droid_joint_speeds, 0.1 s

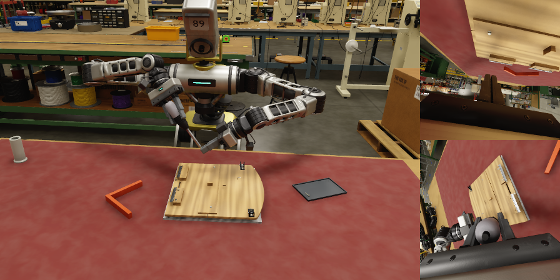R joints 105 38 -81 109 -90 67 -91, 472 -24 218, 43 49 -76, -8 -82 -57, 33. L joints 86 51 -87 101 -52 49 -55, 464 66 105, 5 -82 -58, 100 4 3, 2. Torso joints 248. Base. Camera 1506 226 628, -90 -12 -42, -14 99 0

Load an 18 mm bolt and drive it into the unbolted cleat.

[0.00, 0.00, 0.00, 0.00, 0.00, 0.00, 0.00, 0.79, 0.13, -0.04, -0.07, -0.01, -0.10, 0.09, 0.16, 1.00, 0.000, 0.000, 0.000, 0.00]
